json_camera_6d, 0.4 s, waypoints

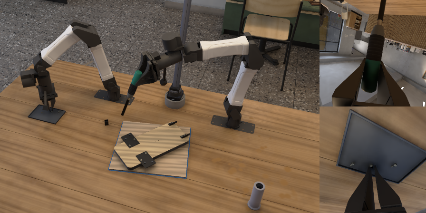R -517 13 1738, -7 65 76, -94 20 -26, 8. L -91 -98 1435, -89 41 -17, 42 65 -63, 30. Camera 1150, 1 -77 -64
{"right": {"position": [-0.517, 0.013, 1.738], "rotation": [0.323, 0.736, -0.595, -0.944, 0.204, -0.259], "gripper": 0.008}, "left": {"position": [-0.091, -0.098, 1.435], "rotation": [0.150, 0.636, 0.757, 0.422, 0.651, -0.631], "gripper": 0.030}}

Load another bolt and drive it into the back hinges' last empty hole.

{"right": {"position": [-0.517, 0.013, 1.738], "rotation": [0.324, 0.736, -0.595, -0.944, 0.205, -0.260], "gripper": 0.000}, "left": {"position": [-0.091, -0.097, 1.436], "rotation": [0.151, 0.636, 0.757, 0.422, 0.651, -0.631], "gripper": 0.020}}
